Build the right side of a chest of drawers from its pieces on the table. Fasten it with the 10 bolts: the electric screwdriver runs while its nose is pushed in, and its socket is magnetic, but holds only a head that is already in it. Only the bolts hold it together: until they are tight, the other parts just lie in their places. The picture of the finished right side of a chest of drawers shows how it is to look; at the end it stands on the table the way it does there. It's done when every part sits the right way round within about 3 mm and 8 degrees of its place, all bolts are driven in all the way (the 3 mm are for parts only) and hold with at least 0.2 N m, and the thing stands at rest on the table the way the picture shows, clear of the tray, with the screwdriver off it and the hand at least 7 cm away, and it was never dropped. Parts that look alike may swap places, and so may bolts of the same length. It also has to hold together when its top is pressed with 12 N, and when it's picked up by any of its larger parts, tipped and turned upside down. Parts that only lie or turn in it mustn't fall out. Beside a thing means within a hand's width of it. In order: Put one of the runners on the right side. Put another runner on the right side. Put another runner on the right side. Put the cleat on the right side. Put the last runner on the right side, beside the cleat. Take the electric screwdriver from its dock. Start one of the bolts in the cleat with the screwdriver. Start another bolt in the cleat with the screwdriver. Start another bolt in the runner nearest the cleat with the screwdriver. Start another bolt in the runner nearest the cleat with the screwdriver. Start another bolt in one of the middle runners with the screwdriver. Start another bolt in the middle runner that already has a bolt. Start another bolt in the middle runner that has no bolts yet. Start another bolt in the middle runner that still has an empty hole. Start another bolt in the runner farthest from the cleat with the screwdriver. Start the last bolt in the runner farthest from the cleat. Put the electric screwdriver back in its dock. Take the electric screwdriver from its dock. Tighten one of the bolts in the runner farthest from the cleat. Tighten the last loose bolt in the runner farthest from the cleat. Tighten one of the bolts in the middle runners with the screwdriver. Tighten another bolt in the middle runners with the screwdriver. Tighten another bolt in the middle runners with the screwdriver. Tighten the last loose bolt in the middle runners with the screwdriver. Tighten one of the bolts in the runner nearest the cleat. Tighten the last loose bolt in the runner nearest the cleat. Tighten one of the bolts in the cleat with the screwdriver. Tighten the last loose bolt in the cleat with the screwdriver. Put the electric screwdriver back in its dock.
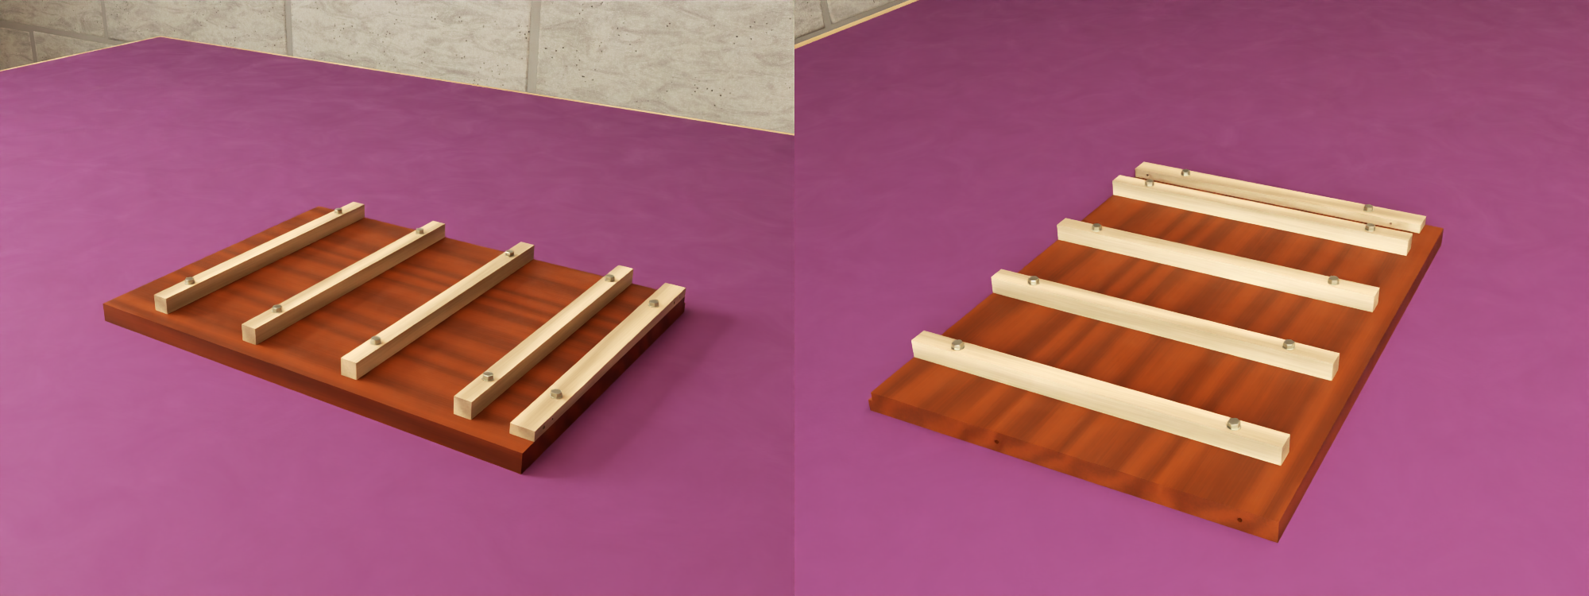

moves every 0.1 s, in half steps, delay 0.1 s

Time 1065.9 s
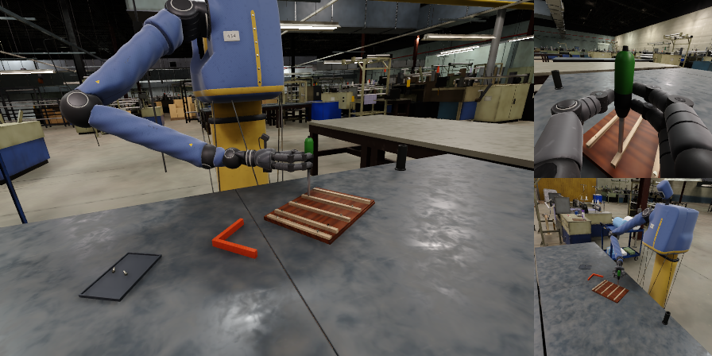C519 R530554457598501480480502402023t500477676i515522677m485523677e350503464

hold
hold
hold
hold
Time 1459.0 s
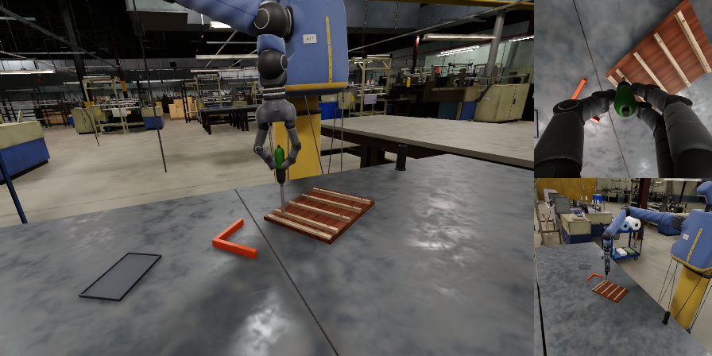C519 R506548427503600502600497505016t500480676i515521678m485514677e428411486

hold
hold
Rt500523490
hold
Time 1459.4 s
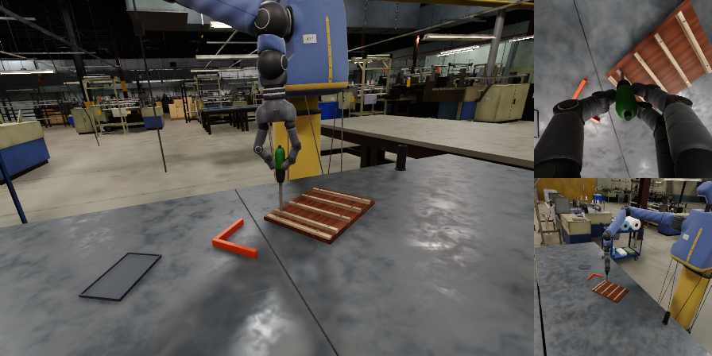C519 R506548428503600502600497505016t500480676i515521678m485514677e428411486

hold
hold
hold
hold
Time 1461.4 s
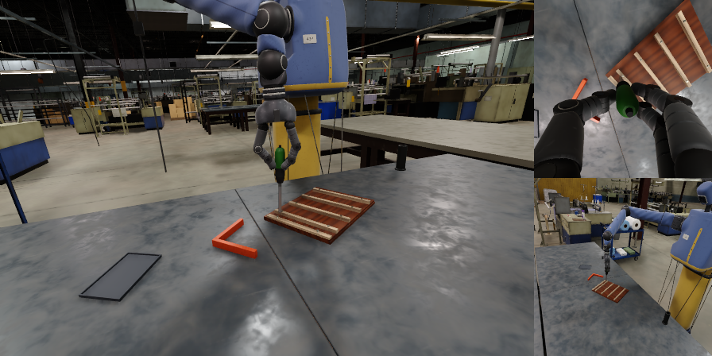C519 R506548428502600502600497505016t500480676i515522678m485515677e428411486

R501502503
R501496503
R499490502
R499486502t500524489
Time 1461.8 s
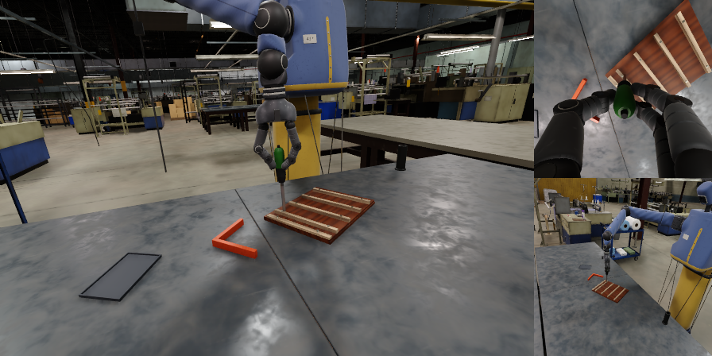C519 R506548427503600502600497505016t500479676i515521677m485514677e428411486

R501484503
R503484503
hold
R501494503
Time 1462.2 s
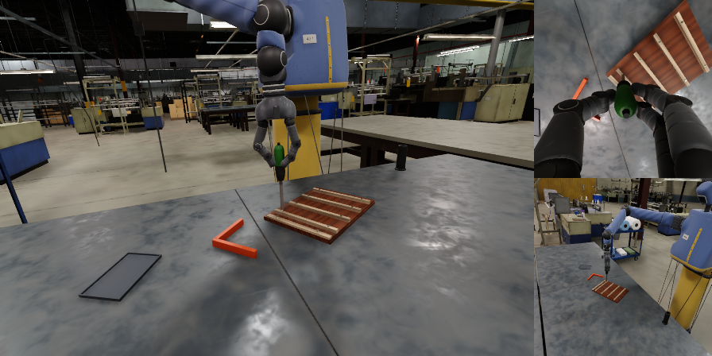C519 R506546427503600502600497505016t500479676i515521678m485514677e428410486

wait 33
Ri500476490
hold
hold
hold
hold
hold
hold
hold
hold
hold
hold
hold
hold
hold
hold
hold
hold
R501496503
R499498502
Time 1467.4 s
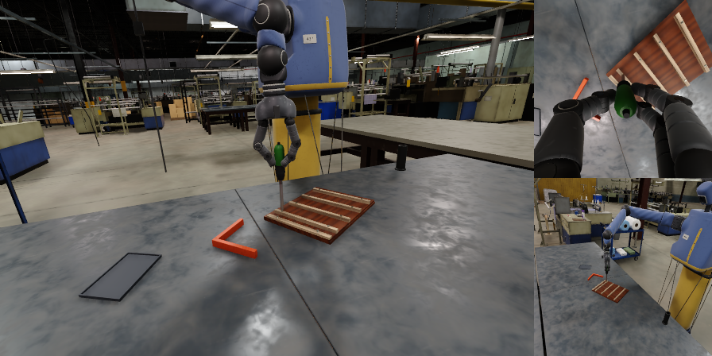C519 R506546427502600502600497505016t500480676i515521678m485514677e428410486

R501500503
R501500503
R501500503
R501502503
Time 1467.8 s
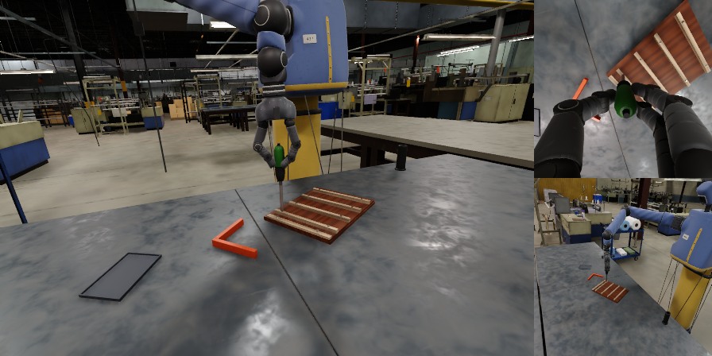C519 R506547427502600502600497505016t500480676i515521678m485514677e428410486

R501504503e508502495
R501506504
R501506504i500475490
R501504504
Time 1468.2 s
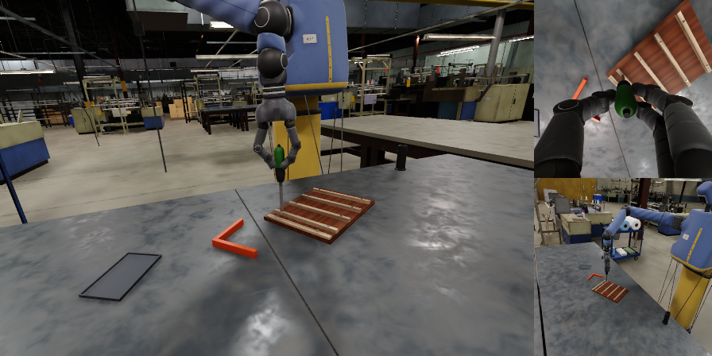C519 R506548427503600502600497505015t500480676i515522678m485514677e428410486

hold
hold
R499504504
hold
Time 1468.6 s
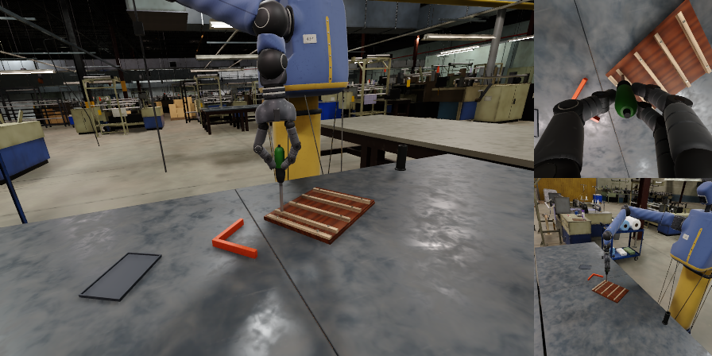C519 R506548427503600502600497505015t500480676i515522678m485514677e429410486

R501504503
hold
hold
hold
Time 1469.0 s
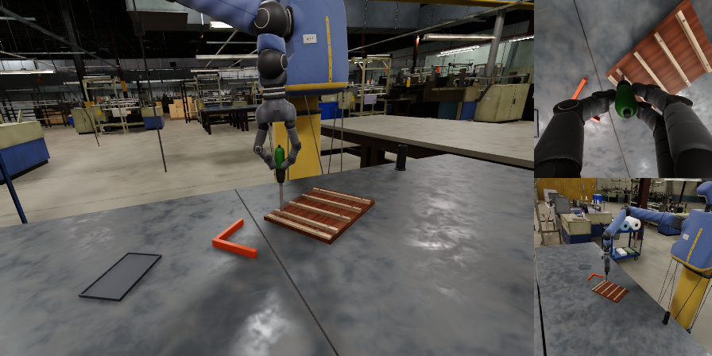C519 R506548427503600502600497505015t500480676i515522678m485514677e429410485

R501504504
hold
hold
hold
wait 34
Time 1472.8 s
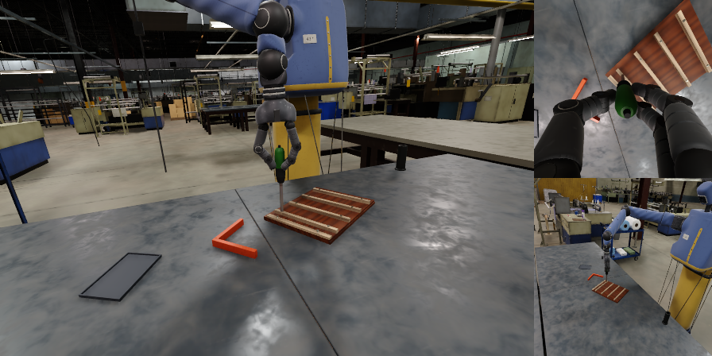C519 R506548427503600502600497505015t500480676i515522678m485514677e429410485

hold
hold
hold
R501500504499492502500
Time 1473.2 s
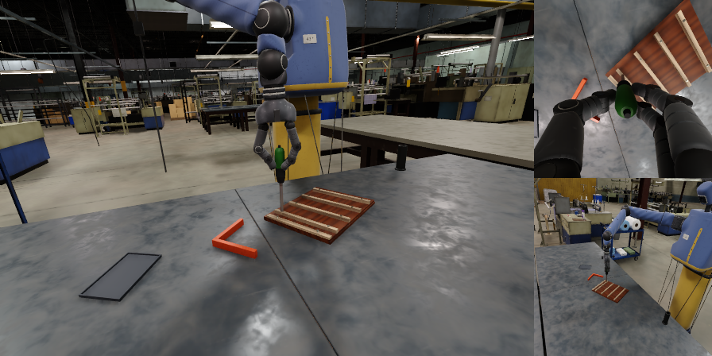C519 R506548427503600502600497505015t500480676i515522678m485514677e429410485

R501498504499484502500
R501496504500486500500
hold
R501494504500500500500
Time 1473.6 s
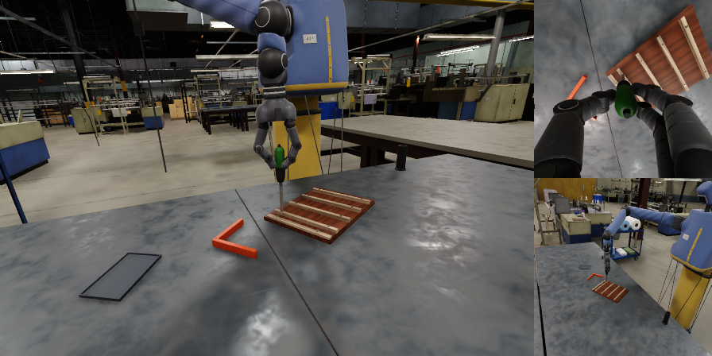C519 R506548427503600502599497513015t500480676i515522678m485514677e429410486

R501490504499506502500
R501488504
hold
R501492503500500500500
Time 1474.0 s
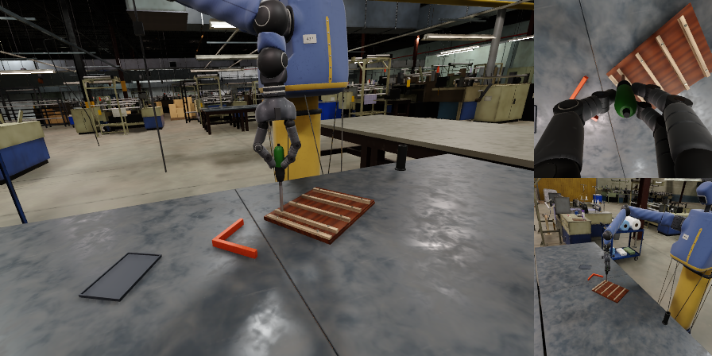C519 R506547427502600502599498510016t500480676i515522678m485514677e428409486

Rm500487495
hold
hold
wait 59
R501490503
